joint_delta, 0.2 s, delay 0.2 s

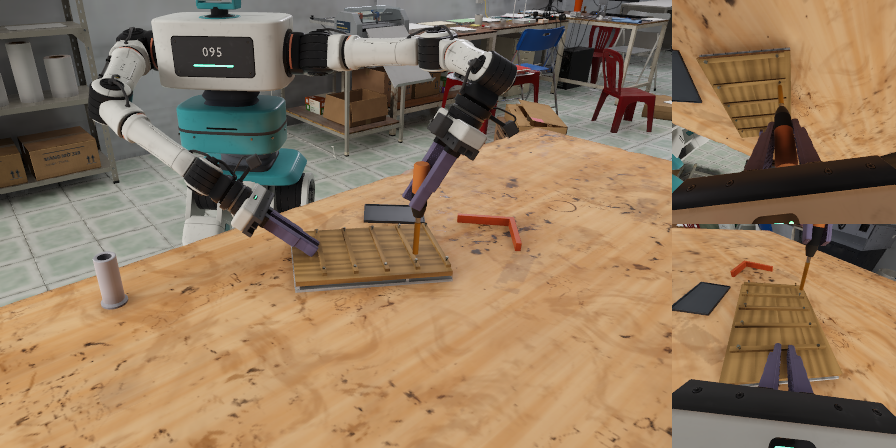R joints 80 -10 -111 55 -34 27 -66, 465 290 40, -4 81 -58, 100 5 0, 12. L joints 109 72 -110 60 -54 88 96, 488 494 172, 16 -47 -87, 94 33 0, 30. Torso joints 293. Base. Camera 1405 475 580, -88 -12 -45, -14 99 0

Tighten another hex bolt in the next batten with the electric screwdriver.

R494490487484495507503500 L492491500477504509484470 B500500500
